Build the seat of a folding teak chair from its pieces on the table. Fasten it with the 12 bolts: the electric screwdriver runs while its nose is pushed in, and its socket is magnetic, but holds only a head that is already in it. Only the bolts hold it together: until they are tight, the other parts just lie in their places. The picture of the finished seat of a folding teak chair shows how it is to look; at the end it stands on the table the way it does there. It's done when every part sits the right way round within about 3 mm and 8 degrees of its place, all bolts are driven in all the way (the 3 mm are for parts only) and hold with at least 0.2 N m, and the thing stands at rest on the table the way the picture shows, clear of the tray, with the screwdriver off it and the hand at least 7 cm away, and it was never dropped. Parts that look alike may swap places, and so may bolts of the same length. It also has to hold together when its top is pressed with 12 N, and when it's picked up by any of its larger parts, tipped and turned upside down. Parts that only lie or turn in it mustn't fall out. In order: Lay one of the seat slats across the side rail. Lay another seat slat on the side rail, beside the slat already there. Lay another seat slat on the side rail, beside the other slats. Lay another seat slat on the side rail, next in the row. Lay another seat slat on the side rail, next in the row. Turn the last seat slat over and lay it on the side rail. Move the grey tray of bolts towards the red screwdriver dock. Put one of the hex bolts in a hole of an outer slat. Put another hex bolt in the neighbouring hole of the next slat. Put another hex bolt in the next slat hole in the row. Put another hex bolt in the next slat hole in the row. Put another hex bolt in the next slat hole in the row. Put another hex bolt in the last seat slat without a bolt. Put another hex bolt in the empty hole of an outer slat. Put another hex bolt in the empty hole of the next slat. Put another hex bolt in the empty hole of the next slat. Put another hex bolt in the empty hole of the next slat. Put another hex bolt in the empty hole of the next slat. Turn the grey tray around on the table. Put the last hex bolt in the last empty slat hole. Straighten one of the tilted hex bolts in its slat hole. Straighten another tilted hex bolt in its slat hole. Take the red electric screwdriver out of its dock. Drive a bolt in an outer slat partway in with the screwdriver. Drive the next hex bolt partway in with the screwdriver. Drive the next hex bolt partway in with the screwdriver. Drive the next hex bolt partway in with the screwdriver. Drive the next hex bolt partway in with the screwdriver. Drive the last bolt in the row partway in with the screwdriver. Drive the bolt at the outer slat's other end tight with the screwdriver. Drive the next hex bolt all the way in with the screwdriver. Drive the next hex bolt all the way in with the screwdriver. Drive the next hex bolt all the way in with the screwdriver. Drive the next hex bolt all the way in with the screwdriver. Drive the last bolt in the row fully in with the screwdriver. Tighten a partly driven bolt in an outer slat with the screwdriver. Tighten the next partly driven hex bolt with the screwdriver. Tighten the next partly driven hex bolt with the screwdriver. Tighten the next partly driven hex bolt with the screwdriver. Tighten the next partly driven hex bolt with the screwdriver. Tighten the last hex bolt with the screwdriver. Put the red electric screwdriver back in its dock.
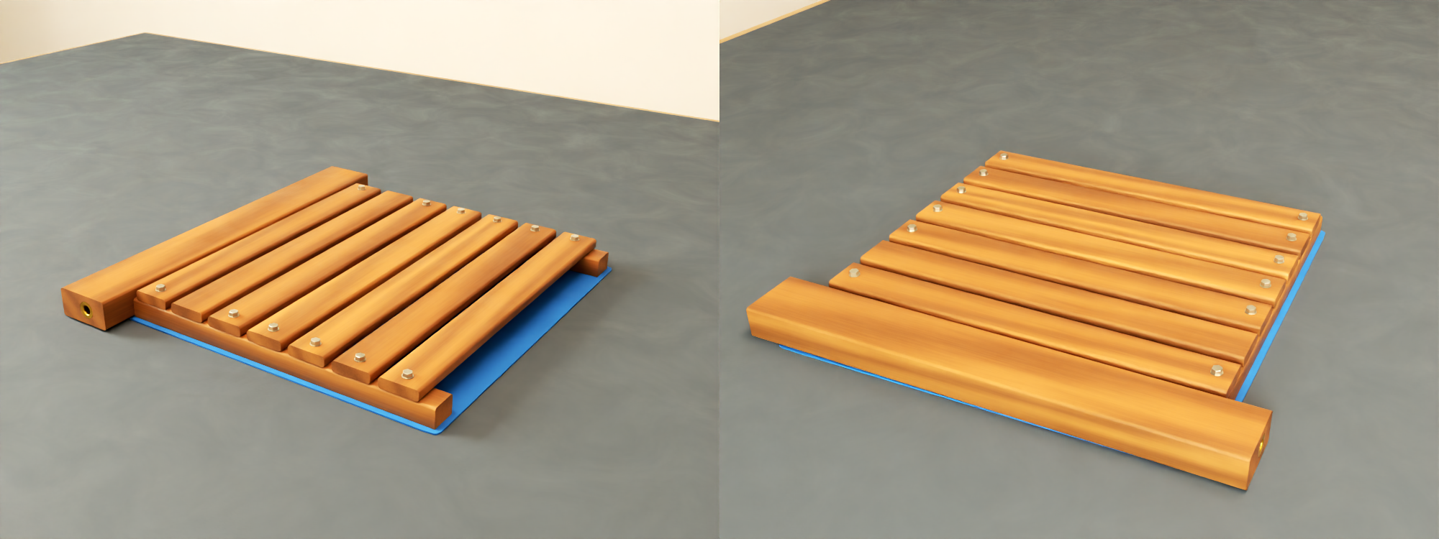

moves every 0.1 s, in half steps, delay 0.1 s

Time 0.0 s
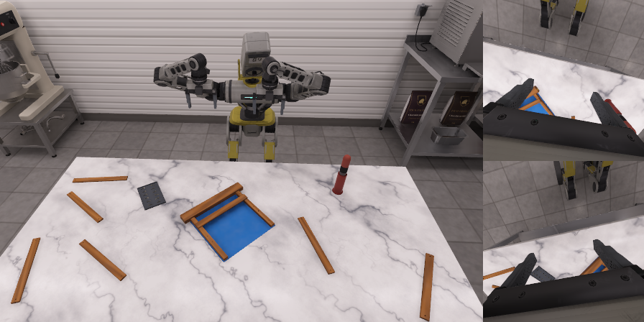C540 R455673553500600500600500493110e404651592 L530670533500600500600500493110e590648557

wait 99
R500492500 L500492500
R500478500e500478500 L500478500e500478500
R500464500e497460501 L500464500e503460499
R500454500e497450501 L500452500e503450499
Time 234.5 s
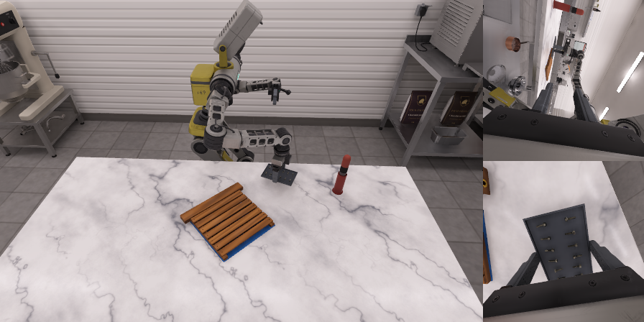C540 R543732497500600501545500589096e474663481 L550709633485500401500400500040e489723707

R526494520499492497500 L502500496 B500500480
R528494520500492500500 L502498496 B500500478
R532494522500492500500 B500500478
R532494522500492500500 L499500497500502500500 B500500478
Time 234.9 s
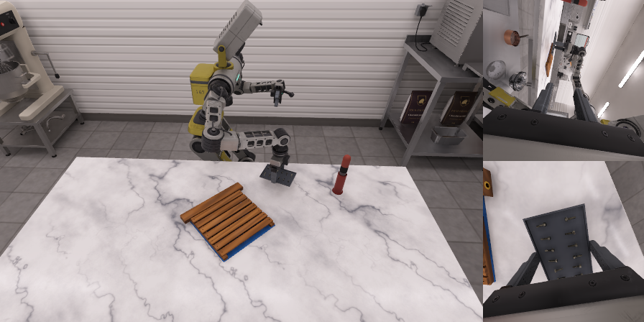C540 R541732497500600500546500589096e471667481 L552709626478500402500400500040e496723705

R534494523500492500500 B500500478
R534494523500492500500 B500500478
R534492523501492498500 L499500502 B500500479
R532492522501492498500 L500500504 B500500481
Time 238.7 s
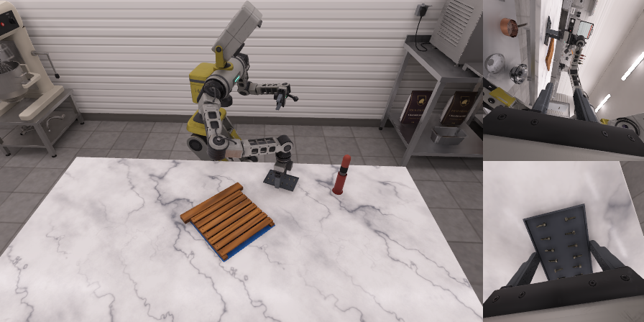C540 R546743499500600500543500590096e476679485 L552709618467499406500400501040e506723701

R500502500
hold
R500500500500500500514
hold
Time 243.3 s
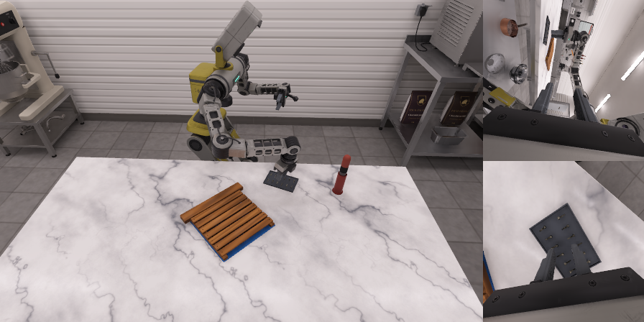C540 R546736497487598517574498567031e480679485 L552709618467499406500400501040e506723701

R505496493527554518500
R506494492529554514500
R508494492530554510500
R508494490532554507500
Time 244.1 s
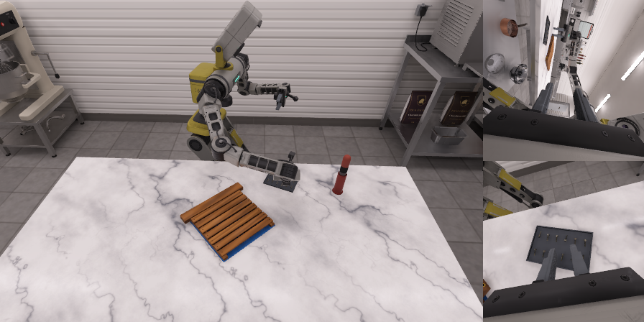C540 R549733493510575565599498487026e479682486 L552709618467499406500400501040e506723701

R514500488526546494500
R512512492521536496500
R507522494514522497500
R503530499505510498500
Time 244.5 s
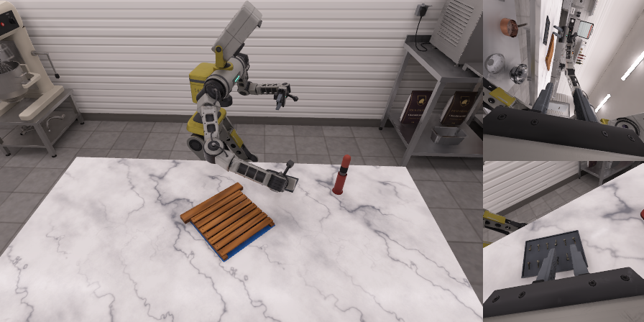C540 R552734491534562571590500456026e471685486 L552709618467499406500400501040e506723701

R502522501
hold
hold
hold
hold
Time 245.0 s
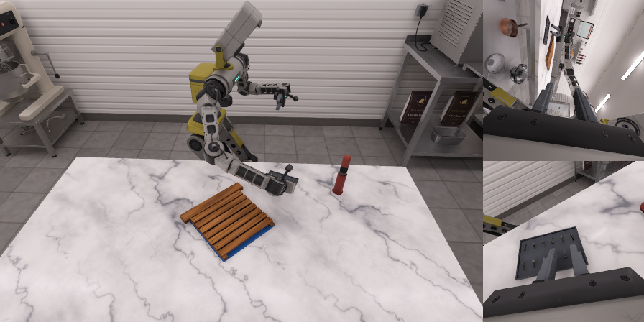C540 R552738491536561571589500454026e471687486 L552709618467499406500400501040e506723701

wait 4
R500504500500498500491
R501508503500494500500
R503512503500492500490
R502514501500492500500
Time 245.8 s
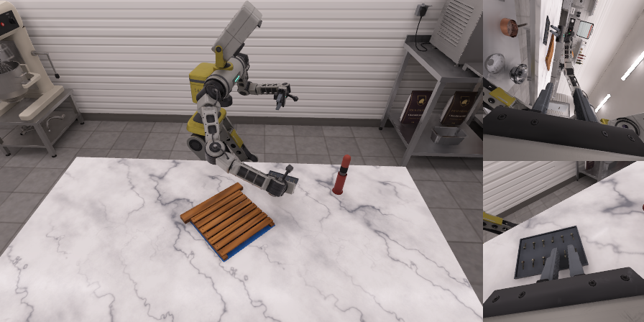C540 R552739491534561572590500457012e472688487 L552709618467499406500400501040e506723701

R500512500
R500510500
R500508500
hold
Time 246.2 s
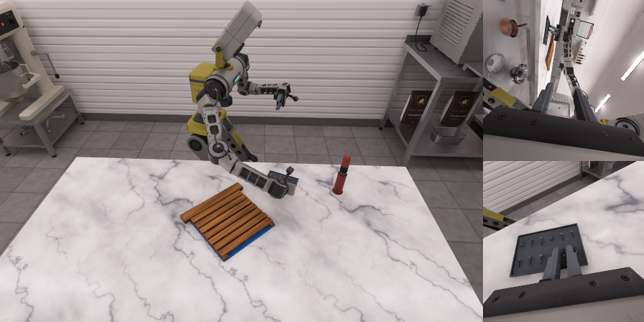C540 R553742491532560573591500459012e475689488 L552709618467499406500400501040e506723701

hold
R500502500500500500488
hold
hold
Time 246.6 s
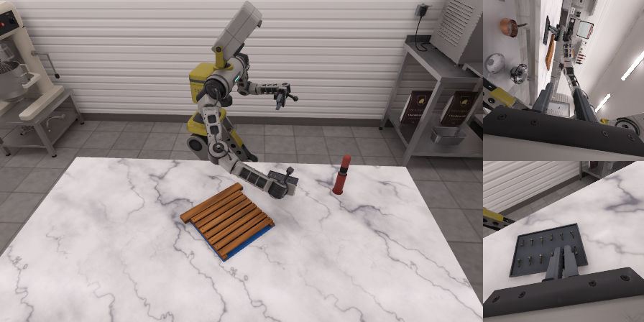C540 R553742491533560573591500459006e476689488 L552709618467499406500400501040e506723701

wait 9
R498488499
R496470498
R490454487495500502500
R478450474489500506500
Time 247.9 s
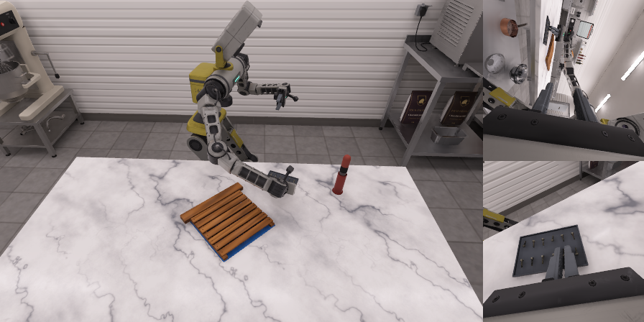C540 R552739491533561573591500459006e474688487 L552709618467499406500400501040e506723701

R460466451478502510500
R441488428470502514500
R433500416465502516500
R434502414463502517500
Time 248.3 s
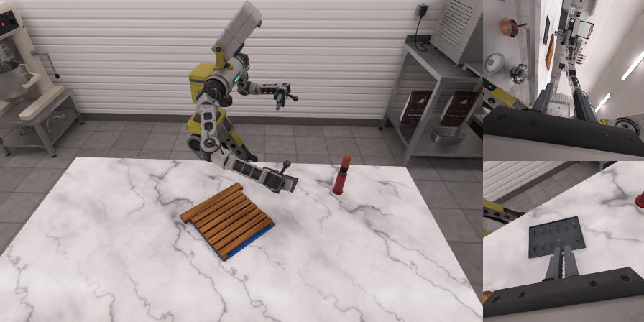C540 R544732480528573562591500458006e467680484 L552709618467499406500400501040e506723701

R434502414463502517500
R432504413464502518500
R431504411464502518500
R431502411464502518500
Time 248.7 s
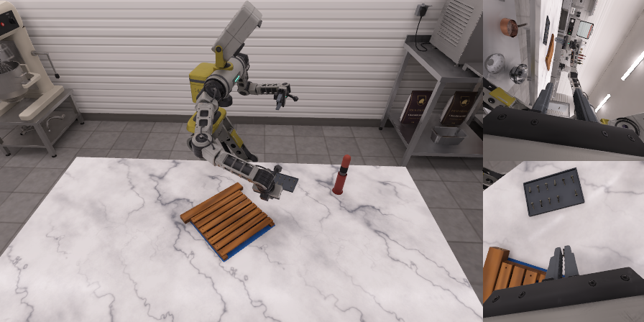C540 R529732461518590538590500457006e460674482 L552709618467499406500400501040e506723701

R431500411463502517500
R428498412462502519500
R428496412464502520500
R430498413464502518500
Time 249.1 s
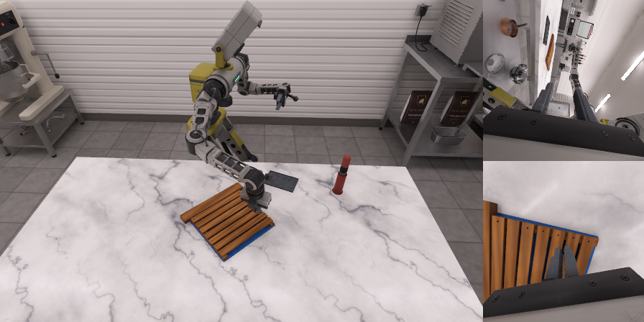C540 R513732442505599512589500455006e455670482 L552709618467499406500400501040e506723701

R431498411464502518500
R429496410464502520500
R430492413464502520500
R433490416463502517500
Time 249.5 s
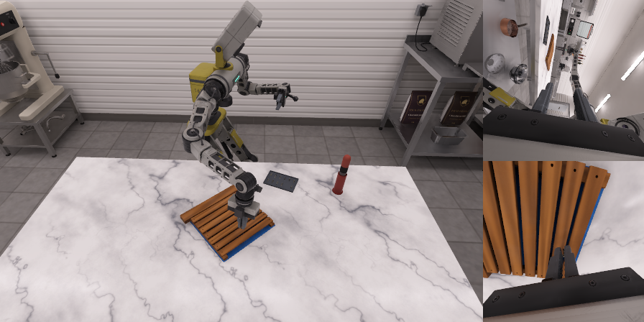C540 R497731422491598485589501454006e452668482 L552709618467499406500400501040e506723701

R439494423465502516500
R446502432472502514500
R465516455483502510500
R484526480491502505500
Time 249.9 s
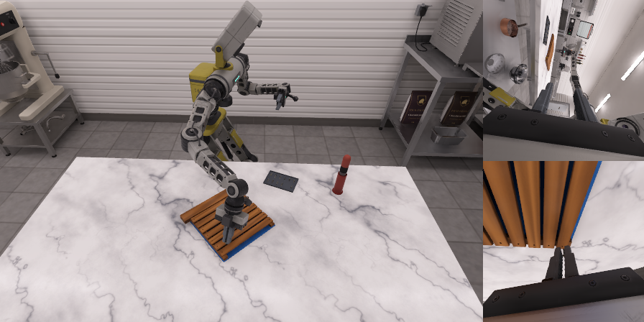C540 R483730405479590462588500452006e451668482 L552709618467499406500400501040e506723701

R498522495
R500510500
hold
hold
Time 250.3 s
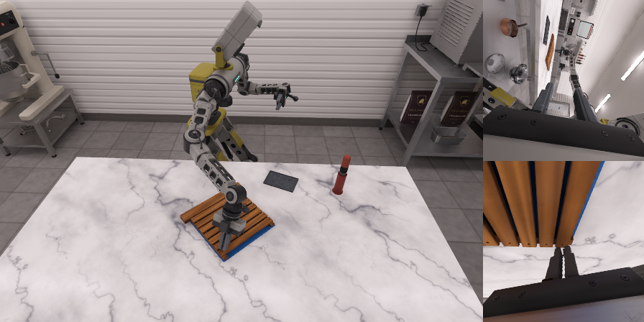C540 R481734402476588458587501451006e453670482 L552709618467499406500400501040e506723701

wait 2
R500502500
R501510503
R500516504
R499514502
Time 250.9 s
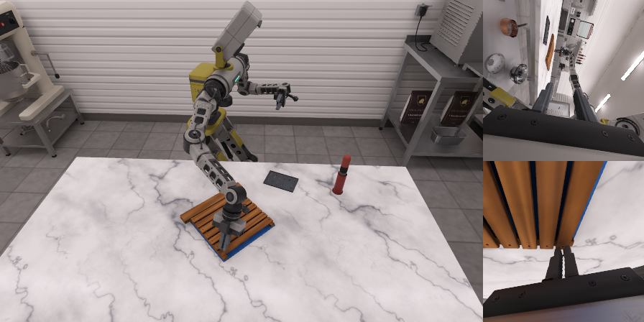C540 R481736402476588458587500451006e453670482 L552709618467499406500400501040e506723701

R496508498
hold
hold
R499500502
